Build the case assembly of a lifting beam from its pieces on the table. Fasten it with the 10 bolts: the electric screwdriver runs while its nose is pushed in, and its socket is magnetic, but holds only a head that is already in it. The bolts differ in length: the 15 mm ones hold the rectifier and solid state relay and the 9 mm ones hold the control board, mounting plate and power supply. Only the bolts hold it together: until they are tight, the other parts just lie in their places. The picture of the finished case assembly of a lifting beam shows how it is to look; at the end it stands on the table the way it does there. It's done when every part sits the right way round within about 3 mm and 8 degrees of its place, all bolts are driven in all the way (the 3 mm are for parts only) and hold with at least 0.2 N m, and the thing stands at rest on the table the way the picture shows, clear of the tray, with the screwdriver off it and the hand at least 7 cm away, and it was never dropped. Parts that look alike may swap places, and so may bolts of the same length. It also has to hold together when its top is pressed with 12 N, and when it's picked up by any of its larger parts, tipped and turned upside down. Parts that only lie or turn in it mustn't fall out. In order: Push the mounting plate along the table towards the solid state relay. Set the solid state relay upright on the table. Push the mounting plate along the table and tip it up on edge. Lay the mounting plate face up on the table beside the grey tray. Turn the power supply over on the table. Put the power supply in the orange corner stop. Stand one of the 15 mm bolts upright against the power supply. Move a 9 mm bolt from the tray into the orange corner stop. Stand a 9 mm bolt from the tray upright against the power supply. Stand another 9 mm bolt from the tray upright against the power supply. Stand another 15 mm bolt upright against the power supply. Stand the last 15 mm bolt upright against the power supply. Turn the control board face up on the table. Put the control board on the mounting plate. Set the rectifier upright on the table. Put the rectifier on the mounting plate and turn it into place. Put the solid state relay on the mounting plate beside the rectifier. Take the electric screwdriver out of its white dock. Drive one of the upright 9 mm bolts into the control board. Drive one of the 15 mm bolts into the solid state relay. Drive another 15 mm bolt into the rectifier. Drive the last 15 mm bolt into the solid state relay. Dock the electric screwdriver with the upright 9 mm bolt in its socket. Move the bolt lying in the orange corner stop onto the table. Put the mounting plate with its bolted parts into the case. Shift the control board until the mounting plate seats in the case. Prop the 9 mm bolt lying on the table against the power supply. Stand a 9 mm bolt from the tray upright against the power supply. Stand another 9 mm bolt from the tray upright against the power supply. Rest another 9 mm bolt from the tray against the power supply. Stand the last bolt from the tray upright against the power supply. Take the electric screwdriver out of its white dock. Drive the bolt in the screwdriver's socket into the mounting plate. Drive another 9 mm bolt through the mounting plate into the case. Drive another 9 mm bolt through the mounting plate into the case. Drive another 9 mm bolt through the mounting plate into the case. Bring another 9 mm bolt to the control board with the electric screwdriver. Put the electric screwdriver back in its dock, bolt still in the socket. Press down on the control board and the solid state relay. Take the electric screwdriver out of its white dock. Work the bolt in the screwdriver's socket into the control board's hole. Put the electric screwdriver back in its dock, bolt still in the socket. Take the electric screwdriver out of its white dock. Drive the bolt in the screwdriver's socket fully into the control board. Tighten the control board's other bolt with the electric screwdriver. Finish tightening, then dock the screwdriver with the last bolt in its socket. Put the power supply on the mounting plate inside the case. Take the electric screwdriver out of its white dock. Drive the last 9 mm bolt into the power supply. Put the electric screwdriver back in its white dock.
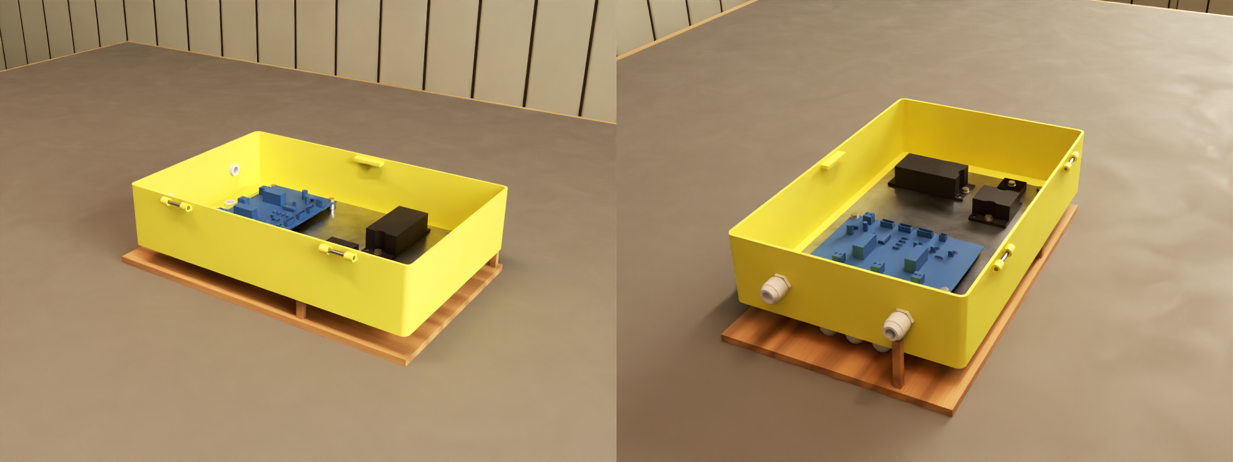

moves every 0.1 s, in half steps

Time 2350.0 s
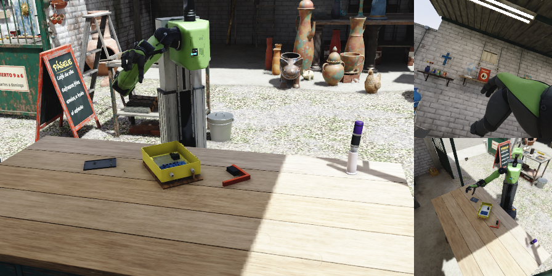C521 R431581641505563422463429440070t515504625i524589626m506589625r490540566e400617737

R506394504478494506500
R505396506478496506500
R504396509478496506500
R501396511479496508500
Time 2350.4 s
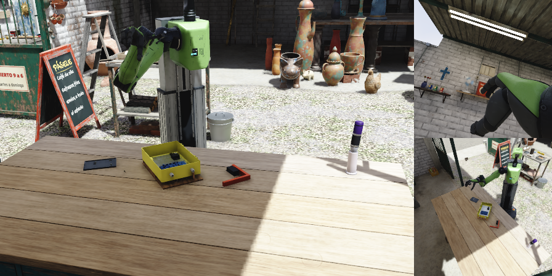C521 R432559641505551414469419450070t515504625i524589626m506589625r490540566e403611731

R499396512479498508500
R497396512480498505500
R501398506484500503500
R515408490493498503500
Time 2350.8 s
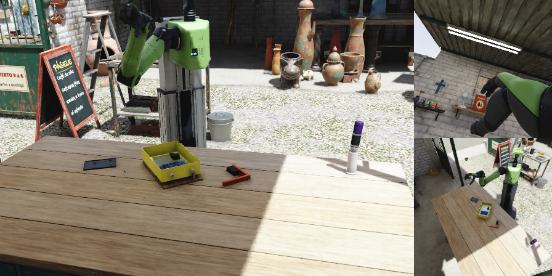C521 R432537643504540409472413460070t515505625i524589626m506589625r490540566e409604725

R535432475502494504500
R556480460513490505500
R569528454522488505500
R571558458525488506500
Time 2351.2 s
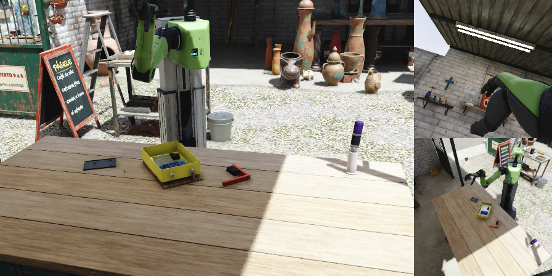C521 R445536635509550414478417449070t515505625i524589626m506589625r490540566e427598718

R567570464523488507500
R565578469521488508500
R567582473521488508500
R565584478521490508500
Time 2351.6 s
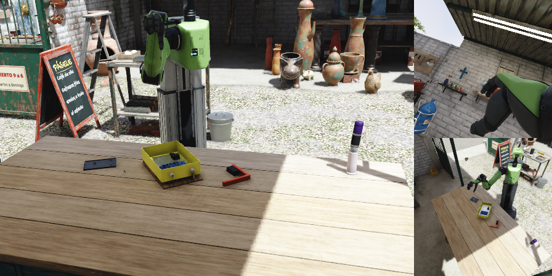C521 R458553629512564424487425435070t515505625i524589626m506589625r490540566e437602718

R561584484521490508500
R558586488521490508500
R556588491521490508500
R555592494519490508500
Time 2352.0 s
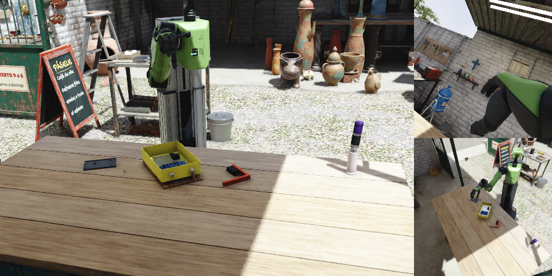C521 R470571627513575435496435424070t515505625i524589626m506589625r490540566e444607719

R553594499519490507500
R550596503519490507500
R546598509519490508500
R545596512519490508500
